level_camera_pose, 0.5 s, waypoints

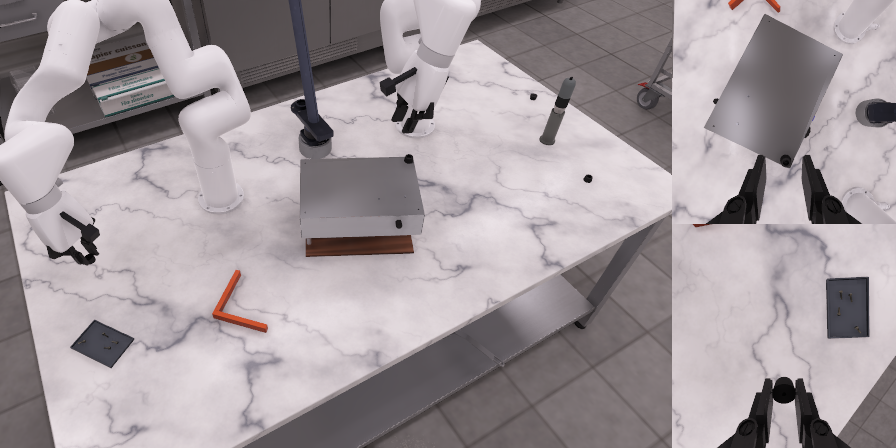R -565 915 727, 22 97 -9, -45 2 -89, 22. L 160 736 976, -30 95 -10, -47 -6 88, 36. Camera 1049, 0 75 66, 100 0 0
R359729432522597491455502411022 L540684494470595490453494588036

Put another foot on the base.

R388698435561579490475507404002 L524671474431568476457488589036
